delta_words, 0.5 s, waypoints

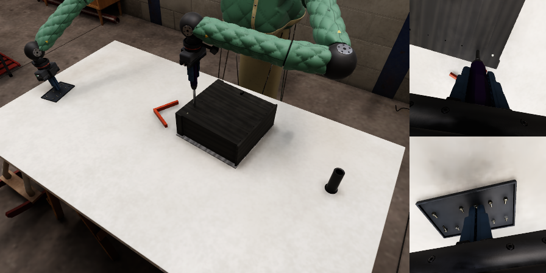R -770 981 1320, 22 97 -9, 37 0 93, 1. L -45 711 1031, 0 100 0, -55 0 -84, 27. Base. Camera 1758, 0 71 70, 100 0 0

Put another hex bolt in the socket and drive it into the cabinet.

R left 1 down 2 near 1 tipaway 0 close 1 L tipaway 0 close 10 B500499500
